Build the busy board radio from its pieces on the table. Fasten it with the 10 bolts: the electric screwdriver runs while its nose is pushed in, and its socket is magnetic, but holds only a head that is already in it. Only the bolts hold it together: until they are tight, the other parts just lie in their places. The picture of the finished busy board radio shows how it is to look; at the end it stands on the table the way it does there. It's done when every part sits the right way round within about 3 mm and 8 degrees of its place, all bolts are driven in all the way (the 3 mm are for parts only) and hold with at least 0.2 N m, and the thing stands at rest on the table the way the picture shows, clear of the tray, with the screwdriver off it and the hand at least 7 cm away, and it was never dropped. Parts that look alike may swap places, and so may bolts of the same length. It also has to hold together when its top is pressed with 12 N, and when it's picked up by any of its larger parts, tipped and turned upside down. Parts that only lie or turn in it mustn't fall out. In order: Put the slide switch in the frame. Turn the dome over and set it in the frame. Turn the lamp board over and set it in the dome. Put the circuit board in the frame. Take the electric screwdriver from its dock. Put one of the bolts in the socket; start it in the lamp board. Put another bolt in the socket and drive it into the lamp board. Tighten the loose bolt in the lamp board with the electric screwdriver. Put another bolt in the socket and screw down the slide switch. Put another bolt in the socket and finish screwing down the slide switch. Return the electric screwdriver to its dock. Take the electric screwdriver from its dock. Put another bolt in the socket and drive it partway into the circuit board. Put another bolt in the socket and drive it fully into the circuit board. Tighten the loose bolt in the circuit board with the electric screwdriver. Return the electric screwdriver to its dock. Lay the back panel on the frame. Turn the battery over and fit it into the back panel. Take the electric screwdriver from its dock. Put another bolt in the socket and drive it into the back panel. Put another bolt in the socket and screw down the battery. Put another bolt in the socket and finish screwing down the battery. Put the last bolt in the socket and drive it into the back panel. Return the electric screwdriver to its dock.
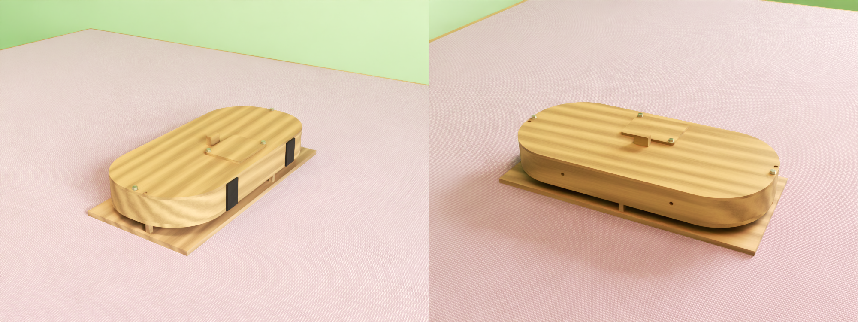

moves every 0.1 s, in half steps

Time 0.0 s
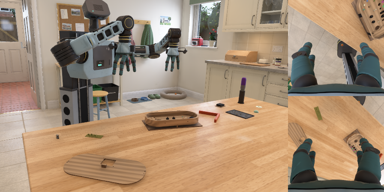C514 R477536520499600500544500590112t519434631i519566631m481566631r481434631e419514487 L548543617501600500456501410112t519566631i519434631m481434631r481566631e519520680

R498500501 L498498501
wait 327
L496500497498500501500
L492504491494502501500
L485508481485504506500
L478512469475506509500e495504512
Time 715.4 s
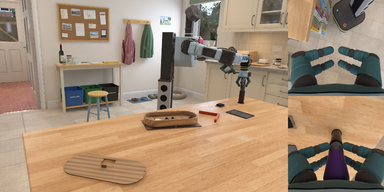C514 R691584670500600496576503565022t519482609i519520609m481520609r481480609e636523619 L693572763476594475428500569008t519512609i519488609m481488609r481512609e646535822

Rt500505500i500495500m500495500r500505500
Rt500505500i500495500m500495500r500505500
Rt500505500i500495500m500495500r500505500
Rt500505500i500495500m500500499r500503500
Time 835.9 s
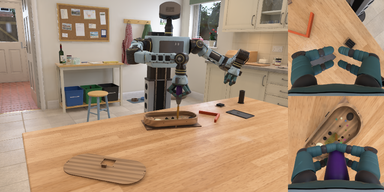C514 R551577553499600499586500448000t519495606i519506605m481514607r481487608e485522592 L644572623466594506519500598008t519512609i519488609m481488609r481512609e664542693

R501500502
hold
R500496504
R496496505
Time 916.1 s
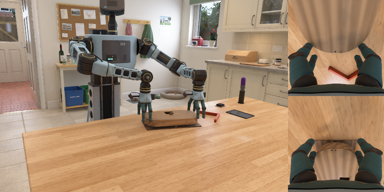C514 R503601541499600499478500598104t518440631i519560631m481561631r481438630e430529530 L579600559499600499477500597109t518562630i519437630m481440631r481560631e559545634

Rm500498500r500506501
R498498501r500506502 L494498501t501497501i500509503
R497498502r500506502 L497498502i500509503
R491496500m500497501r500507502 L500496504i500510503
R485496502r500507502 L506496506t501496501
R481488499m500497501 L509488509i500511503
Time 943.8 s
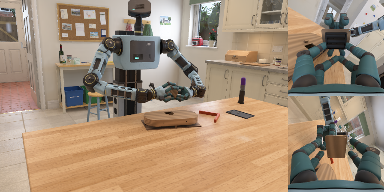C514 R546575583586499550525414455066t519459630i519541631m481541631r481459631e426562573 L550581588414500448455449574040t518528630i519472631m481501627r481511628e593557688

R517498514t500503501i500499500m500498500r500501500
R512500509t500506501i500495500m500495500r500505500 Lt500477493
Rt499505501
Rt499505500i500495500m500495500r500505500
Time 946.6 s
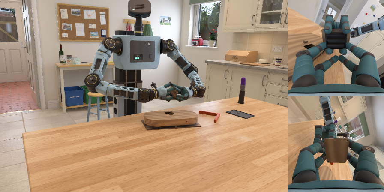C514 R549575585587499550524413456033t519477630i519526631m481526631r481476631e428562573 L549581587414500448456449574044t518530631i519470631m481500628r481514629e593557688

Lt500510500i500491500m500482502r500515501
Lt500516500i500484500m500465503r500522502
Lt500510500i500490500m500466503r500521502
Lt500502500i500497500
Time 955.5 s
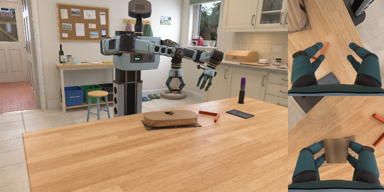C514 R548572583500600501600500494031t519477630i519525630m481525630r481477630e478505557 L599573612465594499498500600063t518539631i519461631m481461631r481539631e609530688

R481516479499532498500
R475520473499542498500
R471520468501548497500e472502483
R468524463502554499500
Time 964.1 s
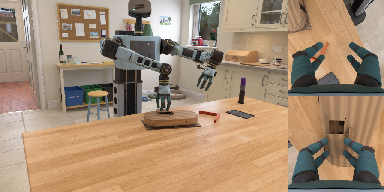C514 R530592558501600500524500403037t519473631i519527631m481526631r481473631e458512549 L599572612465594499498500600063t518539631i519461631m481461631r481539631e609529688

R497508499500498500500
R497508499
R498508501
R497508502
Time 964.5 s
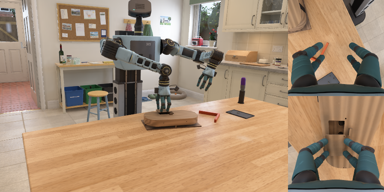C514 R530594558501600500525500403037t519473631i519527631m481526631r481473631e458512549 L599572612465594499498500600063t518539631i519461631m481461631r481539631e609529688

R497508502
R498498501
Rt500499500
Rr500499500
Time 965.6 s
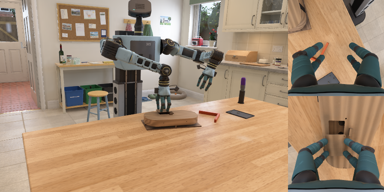C514 R530594558501600500525500403038t519473631i519527631m481527631r481473631e458513549 L599572612465594499498500600063t518539631i519461631m481461631r481539631e609529688

R496508500
hold
hold
Rt500505500i500495500m500495500r500504501
hold
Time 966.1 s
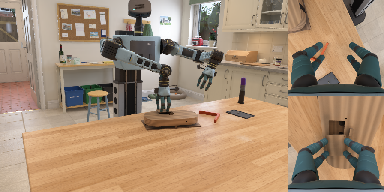C514 R530594558501600501525500403037t519473631i519527631m481527631r481473631e458513549 L599573612465594499498500600063t518539631i519461631m481461631r481539631e609529688

hold
Rt500504500i500496500m500496500r500505500
Rt500503499i500496499m500495499r500505499
Rt500506498i500491497m500491497r500510497
Rt500507498i500489497m500489497r500511497
Rt500508498i500489497m500489497r500511497
hold
R497506499
R497502499
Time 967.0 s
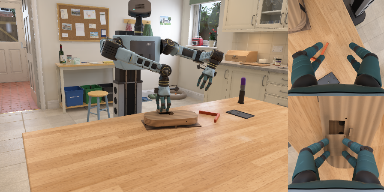C514 R530594558501600500525500403032t519476631i519523631m481523631r481476631e458513549 L599572612465594499498500600063t518539631i519461631m481461631r481539631e609529688

hold
R496498500
hold
R497496502
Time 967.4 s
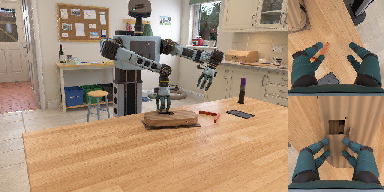C514 R530594558501600500525500403032t519476631i519524631m481524631r481476631e458513549 L599573612465594499498500600063t518539631i519461631m481461631r481539631e609529688

R498494501
R498492501
R498492501
hold
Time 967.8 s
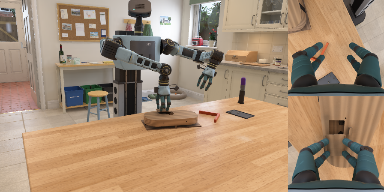C514 R530593558501600500525500403032t519476631i519524631m481524631r481476631e457512549 L599572612465594499498500600063t518539631i519461631m481461631r481539631e609529688

R498496501
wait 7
R500498500
R504498503500502500500
R511498503
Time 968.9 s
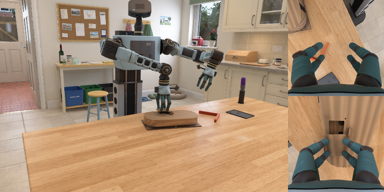C514 R531592558501600500525500403032t519476631i519524631m481524631r481476631e458512549 L599572612465594499498500600063t518539631i519461631m481461631r481539631e609529688

R518498504
R524498505
R526498506500502500500
R527498508
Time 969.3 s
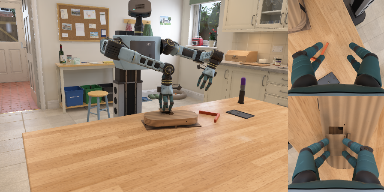C514 R535592559501600500524500403032t519476631i519524631m481524631r481476631e462513550 L599572612465594499498500600063t518539631i519461631m481461631r481539631e609529688

R527500508
R525500507499502498500
R519502505
R512504505
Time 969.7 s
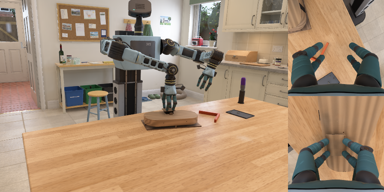C514 R539592559501600500522500403032t519476631i519524631m481524631r481476631e466514552 L599573612465594499498500600063t518539631i519461631m481461631r481539631e609529688

R505504504
R499504503
hold
R496504500
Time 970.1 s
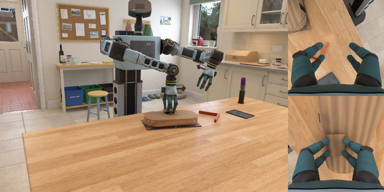C514 R540593560501600500522500403032t519476631i519524631m481524631r481476631e467514552 L599572612465594499498500600063t518539631i519461631m481461631r481539631e609529688

R496504500
R496504500
hold
hold
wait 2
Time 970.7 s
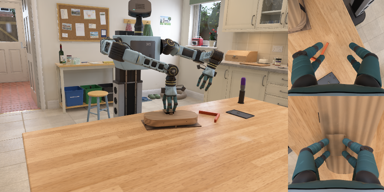C514 R540594560501600500522500403032t519476631i519524631m481524631r481476631e467515552 L599573612465594499498500600063t518539631i519461631m481461631r481539631e609529688

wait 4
R498498501
R498496501
hold
R496496500
hold
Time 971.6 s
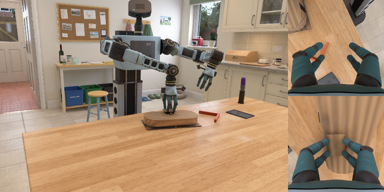C514 R540594560501600500522500403032t519476631i519524631m481524631r481476631e467515552 L599572612465594499498500600063t518539631i519461631m481461631r481539631e609529688

hold
R498500501
R500502500
hold
R500502500
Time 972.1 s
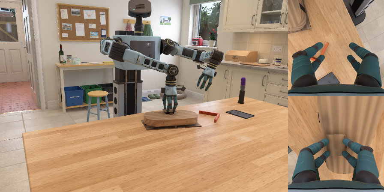C514 R540594560501600500522500403032t519476631i519524631m481524631r481476631e467515552 L599573612465594499498500600063t518539631i519461631m481461631r481539631e609529688

R498502501
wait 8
R497498499
R498496501
R497494502
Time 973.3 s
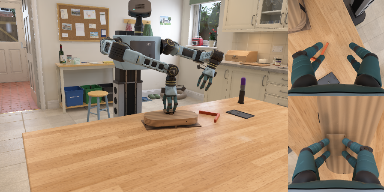C514 R540594560501600500522500403024t519479630i519519630m481519630r481479630e467515552 L599573612465594499498500600063t518539631i519461631m481461631r481539631e609529688

Rt500508498i500488497m500488497r500511497
Rt500503499i500496499m500496499
R496500497t500496502i500507503m500507503r500496502
R498500501
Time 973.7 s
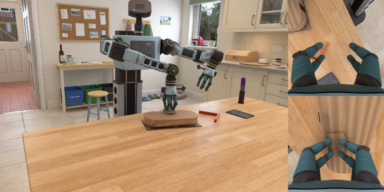C514 R540593560501600500522500403014t519483629i519513629m481513629r481486628e467515552 L599573612465594499498500600063t518539631i519461631m481461631r481539631e609529688

hold
R497498504
hold
Ri500501500m500501500
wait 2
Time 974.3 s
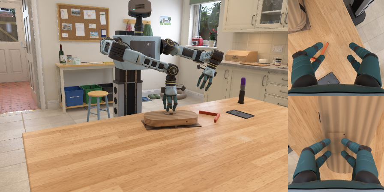C514 R540593560501600500522500403026t519479631i519521631m481521631r481479631e467515552 L599572612465594499498500600063t518539631i519461631m481461631r481539631e609529688

R497500499
R495502498
R495504498
R496504500
hold
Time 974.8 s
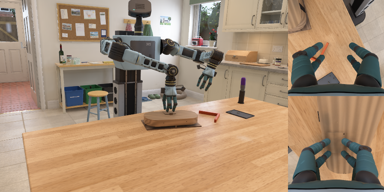C514 R540594560501600500522500403026t519479631i519521631m481521631r481479631e466515552 L599572612465594499498500600063t518539631i519461631m481461631r481539631e609529688

hold
R498500501
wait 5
Rt500492500i500508500m500508500r500492500
hold
Rt500493500
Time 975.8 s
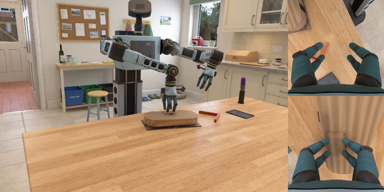C514 R540594560501600500522500403032t519476631i519524631m481524631r481476631e466515552 L599572612465594499498500600063t518539631i519461631m481461631r481539631e609529688

hold
hold
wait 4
R498496501
R497490499
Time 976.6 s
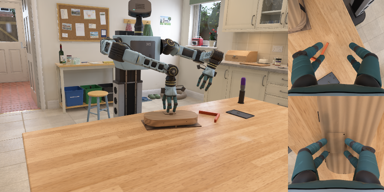C514 R540594560501600500522500403042t519471631i519529631m481529631r481471631e466515552 L599573612465594499498500600063t518539631i519461631m481461631r481539631e609529688

R497480499
R497468499
R498454501
R498448501
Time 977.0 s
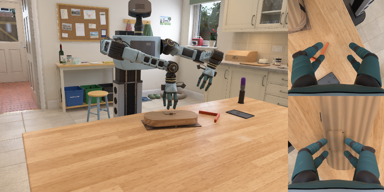C514 R540590560501600500522500403042t519471631i519529631m481529631r481471631e466513551 L599573612465594499498500600063t518539631i519461631m481461631r481539631e609529688

R497452502
R497466502
hold
hold
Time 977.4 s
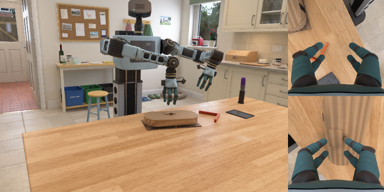C514 R540583560501600500522500403042t519471631i519529631m481529631r481471631e465510551 L599572612465594499498500600063t518539631i519461631m481461631r481539631e609529688

R498498501
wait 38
R498494501 L498492501
R498484501 L496482500
R498466501 L497462499
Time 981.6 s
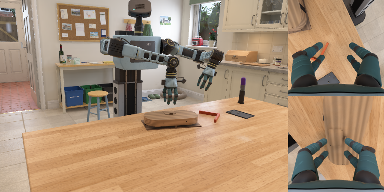C514 R540582560501600500522500403042t519471631i519529631m481529631r481471631e465510551 L599572612465594499498500600063t518539631i519461631m481461631r481539631e609529688

R497444502e497470499 L499440498
R496420500 L503422498e505488481
R497400499e495452503 L502414499
R497396499 L500422500e509490479
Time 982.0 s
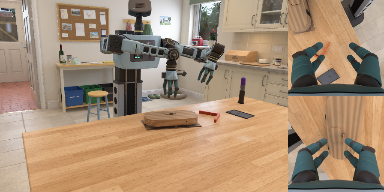C514 R540572560501600500522500403042t519471631i519529631m481529631r481471631e463504551 L600562612466594499498500600063t518539631i519461631m481461631r481539631e610527686

R500398500 L498438501
R499416503 L498460501
R497440504 L497480502
R497464502
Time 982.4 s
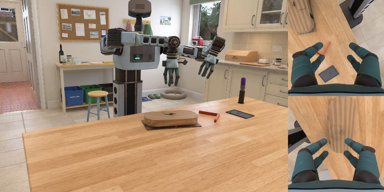C514 R540555560501600500522500403042t519471631i519529631m481529631r481471631e463497552 L600552612466594499498500600063t518539631i519461631m481461631r481539631e611524684

hold
hold
hold
hold
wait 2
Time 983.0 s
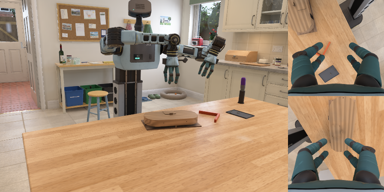C514 R540553560501600500522500403042t519471631i519529631m481529631r481471631e463497552 L600552612465594499498500600063t518539631i519461631m481461631r481539631e611524684

B501506508
B501519522
B502534539
B502544550
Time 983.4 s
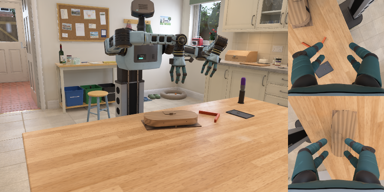C514 R555553568502600501530500404042t519471631i519529631m481529631r481471631e475497554 L610551624466594497490500600063t518539631i519461631m481461631r481539631e615524695

B502546554
B502541547
B502529534
B501514517
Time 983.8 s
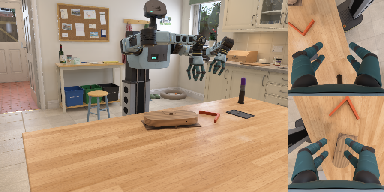C514 R580553585500600500540500409042t519471631i519529631m481529631r481471631e504497562 L629552648466594492479501598063t518539631i519461631m481461631r481539631e624524720

B502510514
B506520526
B510535544
B512543555
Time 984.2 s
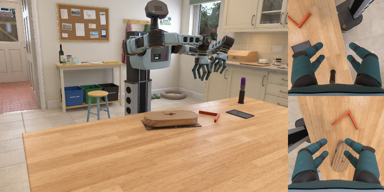C514 R595553595502600501549500413042t519471631i519529631m481529631r481471631e520497566 L637551662468594490470500595063t518539631i519461631m481461631r481539631e628525732

B511543555
B509536545
B506521527
B504511514
